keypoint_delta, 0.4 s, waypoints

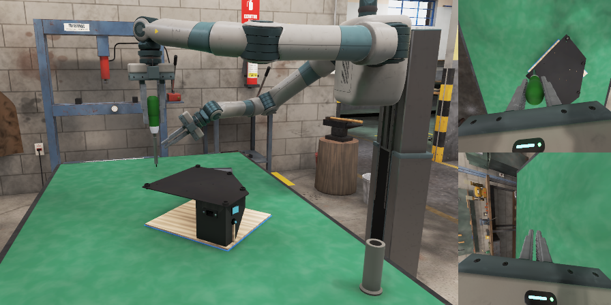R -283 343 1567, -81 56 -15, 55 83 8, 8. L -229 162 1095, 0 100 0, 93 -1 35, 36. Base. Camera 486, 0 24 97, 100 0 0

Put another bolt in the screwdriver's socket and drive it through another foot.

R512510505525546526542542512 L479520465491500492508499506 B500500500
